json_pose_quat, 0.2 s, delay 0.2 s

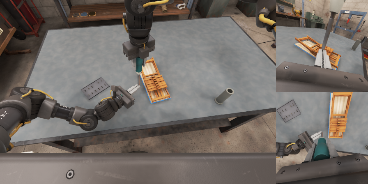R 510 -4 262, 1 0 -100, 50 -87 1, 35. L 504 3 102, 70 -70 -12, -71 -71 0, 2. Base. Head 0 58. Camera 119 0 670, 53 0 -85, 0 -100 0
{"right": {"position": [0.510, -0.004, 0.262], "rotation": [0.001, 0.966, 0.258, 0.006], "gripper": 0.035}, "left": {"position": [0.504, 0.003, 0.102], "rotation": [0.255, 0.693, -0.285, 0.611], "gripper": 0.002}, "base": [0.000, 0.000, 0.000], "head": [-0.002, 1.012]}

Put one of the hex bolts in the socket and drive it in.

{"right": {"position": [0.509, -0.005, 0.260], "gripper": 0.000}, "left": {"position": [0.504, 0.003, 0.105], "rotation": [0.269, 0.663, -0.273, 0.643], "gripper": 0.000}}
